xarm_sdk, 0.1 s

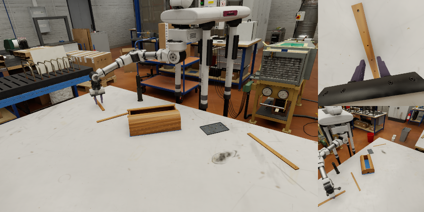R 749 -380 26, -2 -11 -99, 100 -6 -1, 34. Base. Camera 1110 1150 661, -47 -77 -42, -84 54 -5
arm.set_servo_cartesian([749.2, -379.5, 25.5, -179.4, 6.1, 86.7])
arm.set_gripper_position(262)
base.move(0.0, 0.0, 0.0)

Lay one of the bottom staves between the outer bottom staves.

arm.set_servo_cartesian([749.3, -401.6, 23.6, -179.6, 1.1, 86.7])
base.move(-0.1, 0.2, 0.0)
